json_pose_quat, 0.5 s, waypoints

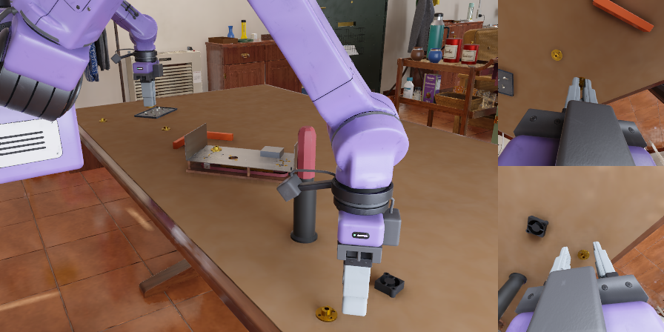R 369 -532 803, 0 0 -100, -68 -73 0, 46. L 445 438 867, 0 0 -100, -65 -76 0, 10. Base. Camera 10 -875 1155, 48 80 -35, 85 -52 -2
{"right": {"position": [0.369, -0.532, 0.803], "rotation": [0.001, -0.930, 0.368, -0.001], "gripper": 0.046}, "left": {"position": [0.445, 0.438, 0.867], "rotation": [0.000, 0.938, -0.347, -0.002], "gripper": 0.010}, "base": [0.000, 0.000, 0.000]}

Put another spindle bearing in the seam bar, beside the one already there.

{"left": {"position": [0.543, 0.313, 0.876], "rotation": [0.000, 0.765, -0.645, -0.001], "gripper": 0.000}}
